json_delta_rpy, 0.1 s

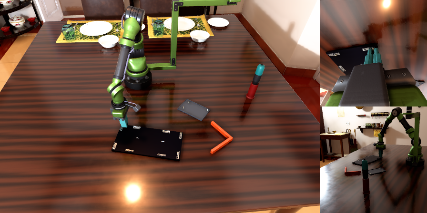R 369 -71 29, 2 6 -100, -97 25 0, 6. Camera 1111 41 865, -71 6 -70, 9 100 0

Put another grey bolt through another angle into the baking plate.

{"arm": {"position": {"x": 0.5, "y": -0.1, "z": -0.1}, "rotation": {"roll": -2.0, "pitch": 0.7, "yaw": 0.0}, "grip": 0.04}}
